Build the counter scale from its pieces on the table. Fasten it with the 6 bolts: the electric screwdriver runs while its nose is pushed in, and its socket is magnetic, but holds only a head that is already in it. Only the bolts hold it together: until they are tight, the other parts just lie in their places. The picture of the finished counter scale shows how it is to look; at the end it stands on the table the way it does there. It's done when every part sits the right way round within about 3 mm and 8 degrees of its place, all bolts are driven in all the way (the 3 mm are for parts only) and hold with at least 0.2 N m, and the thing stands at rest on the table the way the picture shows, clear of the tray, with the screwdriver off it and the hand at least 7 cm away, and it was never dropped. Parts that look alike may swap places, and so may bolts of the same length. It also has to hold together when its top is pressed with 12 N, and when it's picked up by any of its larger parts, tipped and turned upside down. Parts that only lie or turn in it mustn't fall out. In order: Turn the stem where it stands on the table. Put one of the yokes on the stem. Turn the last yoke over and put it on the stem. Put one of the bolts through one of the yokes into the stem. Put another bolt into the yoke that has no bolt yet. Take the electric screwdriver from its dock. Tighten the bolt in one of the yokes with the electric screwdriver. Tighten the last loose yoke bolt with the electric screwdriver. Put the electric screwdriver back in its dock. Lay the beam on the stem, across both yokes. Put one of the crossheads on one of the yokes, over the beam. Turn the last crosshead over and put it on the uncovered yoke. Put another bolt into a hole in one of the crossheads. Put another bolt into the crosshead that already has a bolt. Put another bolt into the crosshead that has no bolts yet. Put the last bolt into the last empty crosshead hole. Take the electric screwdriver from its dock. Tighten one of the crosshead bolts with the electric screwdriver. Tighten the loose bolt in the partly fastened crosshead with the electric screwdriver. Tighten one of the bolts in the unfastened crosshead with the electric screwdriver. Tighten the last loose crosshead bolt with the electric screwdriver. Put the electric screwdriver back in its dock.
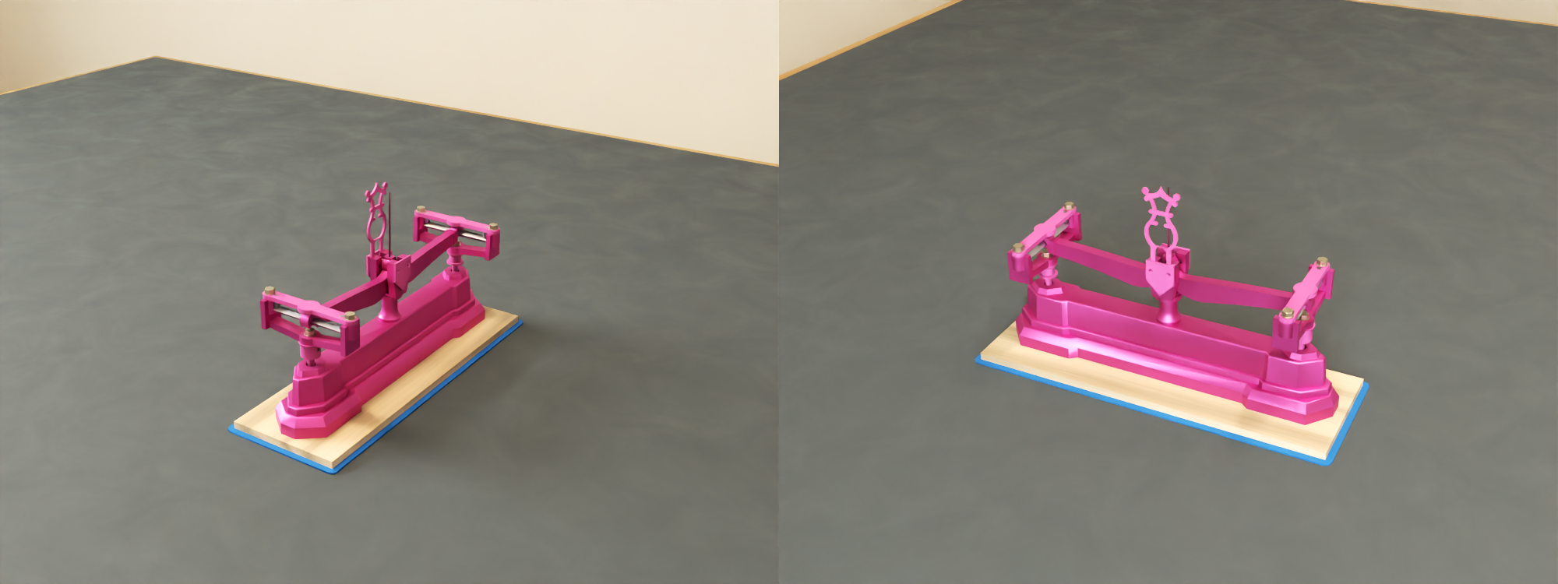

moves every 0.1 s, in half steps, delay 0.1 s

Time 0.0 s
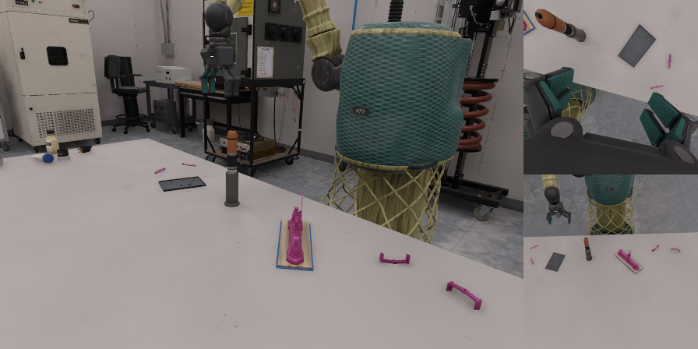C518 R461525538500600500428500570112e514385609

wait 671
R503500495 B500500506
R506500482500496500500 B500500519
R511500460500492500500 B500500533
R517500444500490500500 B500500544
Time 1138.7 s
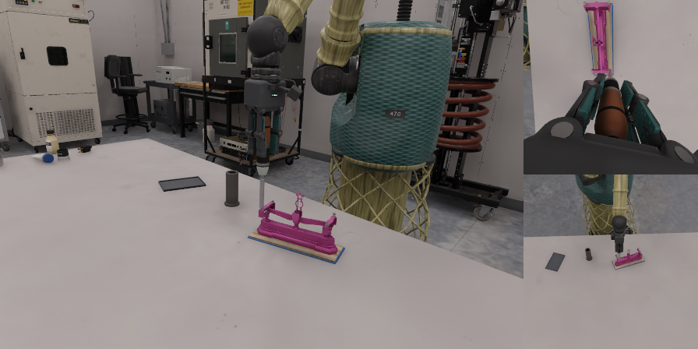C518 R499544443500600500429500429028e560399500

hold
R500506500
hold
R502508500
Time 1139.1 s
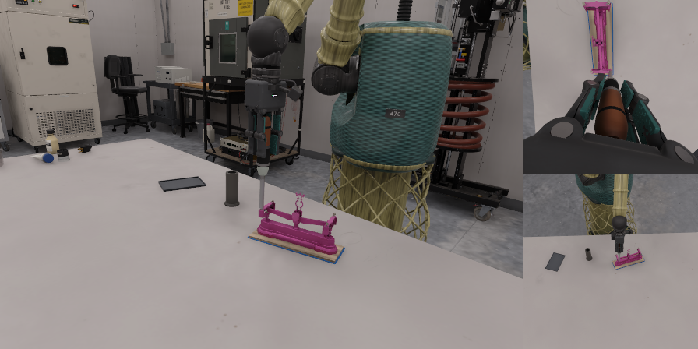C518 R499544443500600500429500429028e560399500

hold
hold
hold
hold
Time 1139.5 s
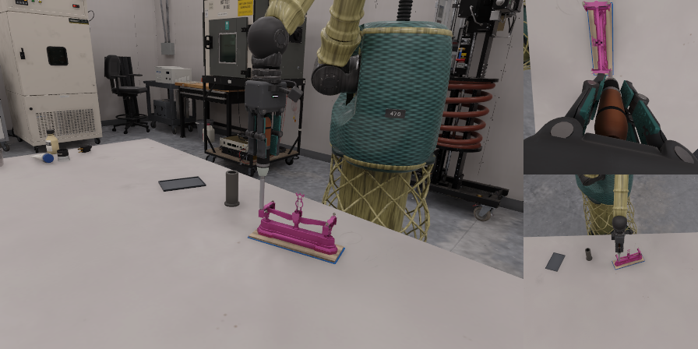C518 R499544443499600500429500429028e560399499

hold
hold
hold
R500506500
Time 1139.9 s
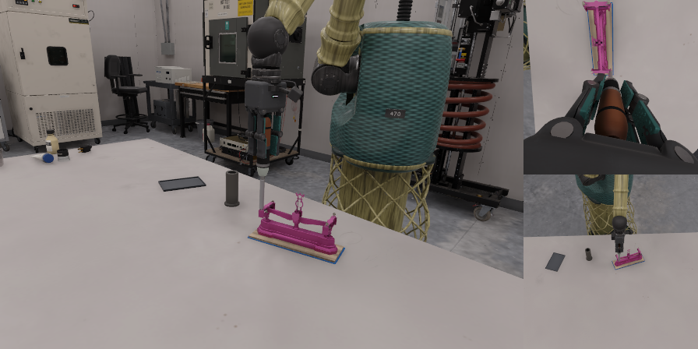C518 R499544443499600500429500429028e560399499

hold
hold
R502506500
hold
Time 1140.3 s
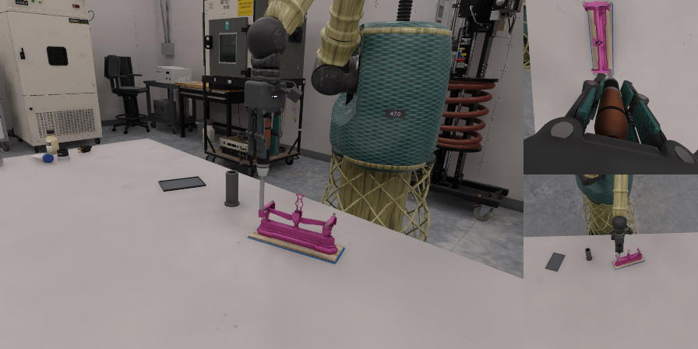C518 R499544443500600500429500429028e560399499

hold
R502506501
hold
R500506500
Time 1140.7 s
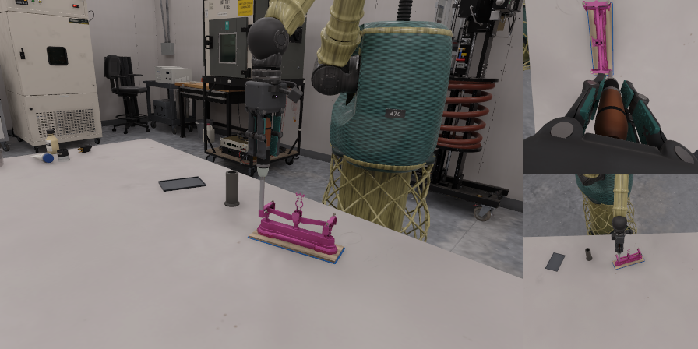C518 R499545443499600500429499429028e560399499

hold
hold
R502506500
hold
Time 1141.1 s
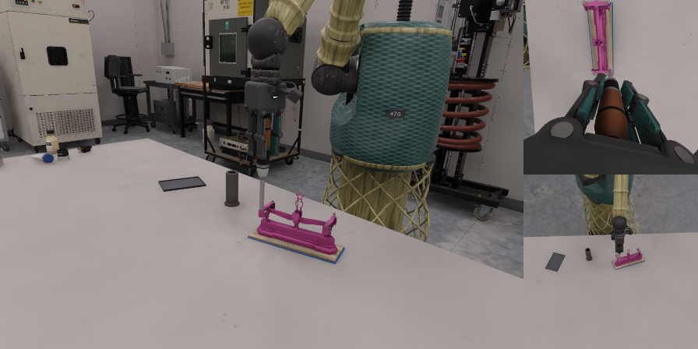C518 R499545443500600500429500429028e560400499

hold
R500506500e508506492
hold
R500508500e515510488
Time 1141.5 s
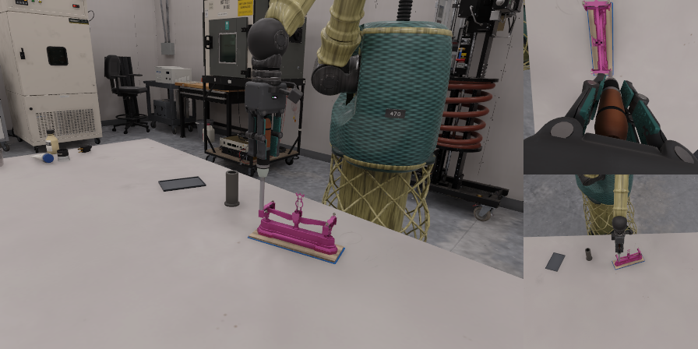C518 R499545443500600500430500429028e561400498

R500504500
R502504500
hold
hold
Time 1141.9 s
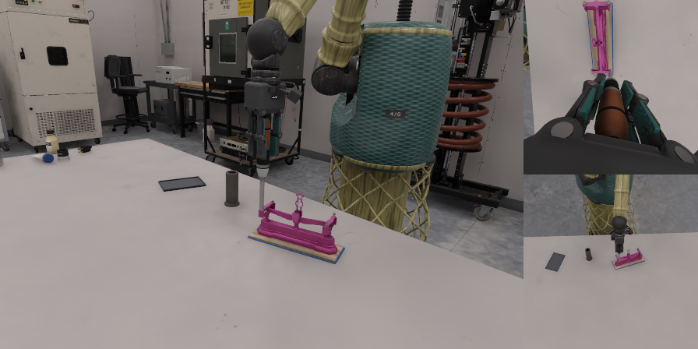C518 R499545443499600500429500429028e563401497

hold
hold
hold
hold
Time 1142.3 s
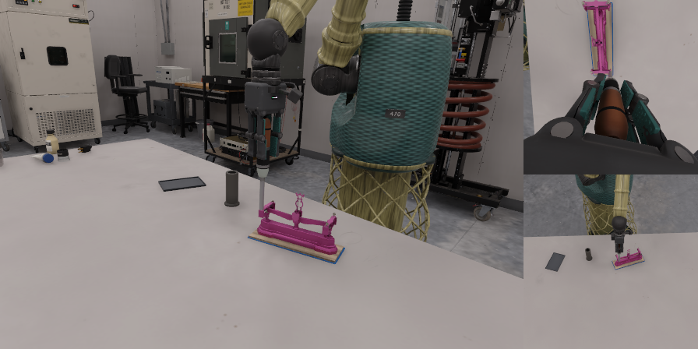C518 R499545443500600500429500429028e563401497

hold
hold
hold
hold
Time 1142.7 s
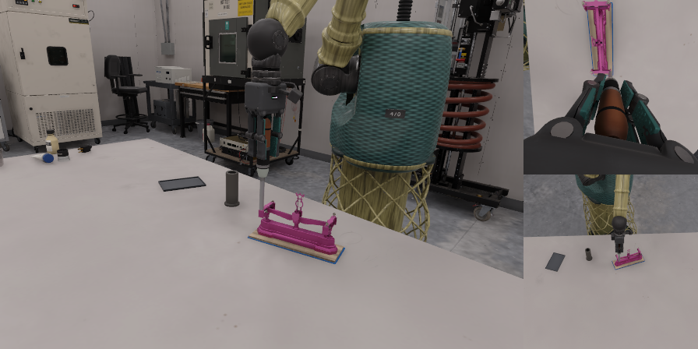C518 R499545443500600500429500429028e563401497

hold
hold
hold
hold
